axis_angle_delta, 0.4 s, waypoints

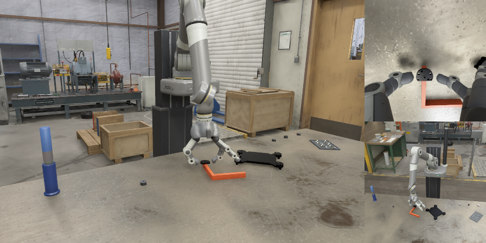R 498 -169 26, 1 5 -100, 35 94 5, 51, tips 0 -38 161, 30 123 158, 0 36 163, -30 124 157. Base. Camera 1325 -763 426, -84 49 -22, 50 86 0

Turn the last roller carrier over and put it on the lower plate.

position: 0.3 -0.1 -0.9; rotation: -0.04 -0.99 0.12 22.9; gripper: 5.1; thumb: 0.0 0.0 0.0; index: 0.0 0.2 -0.1; middle: 0.0 0.0 0.0; ring: 0.0 0.0 0.1
